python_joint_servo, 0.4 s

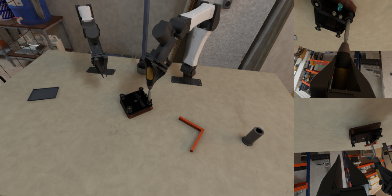R joints 32 -46 142 32 87 -4, 265 -166 134, 64 45 -62, -59 81 -2, 16. L joints 37 -17 113 38 90 0, 331 96 194, 58 -44 -69, 60 80 0, 34. Camera 841 160 618, -68 -11 -73, -17 99 1
right.servo_j([0.555, -0.798, 2.485, 0.560, 1.522, -0.062])
right.gripper.move(0.016)
left.servo_j([0.645, -0.299, 1.964, 0.664, 1.572, 0.005])
left.gripper.move(0.034)

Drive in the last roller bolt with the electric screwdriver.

left.servo_j([0.645, -0.293, 1.965, 0.664, 1.570, 0.004])
left.gripper.move(0.024)
